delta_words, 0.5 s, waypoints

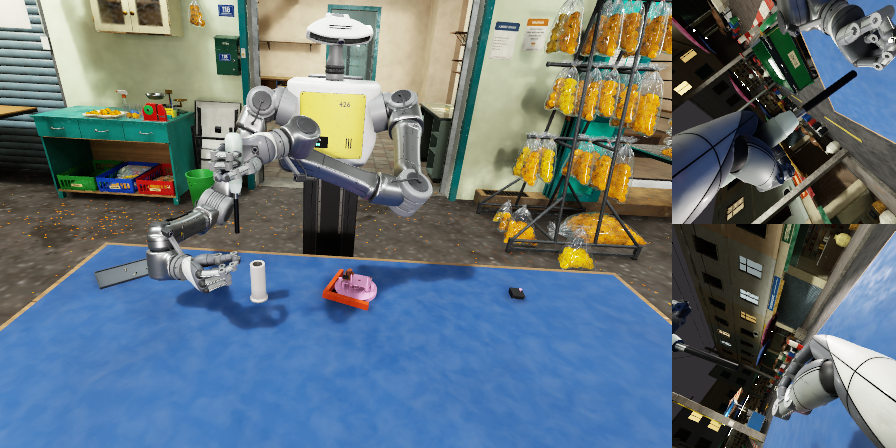R -201 452 730, 96 -24 17, 18 3 -98, 0, tips 19 45 122, 20 56 123, 7 49 68, -11 47 60. L -200 228 671, -12 5 -99, 98 -13 -12, 0, tips 18 -47 133, 18 -60 134, 6 -44 82, -10 -40 77. Base. Camera 628, 2 43 90, 100 -5 0

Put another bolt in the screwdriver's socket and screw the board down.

R right 0t500504498i500497499m500500500 L up 1 tipaway 0t500497499i500504499m500499495r500497493 B500500500
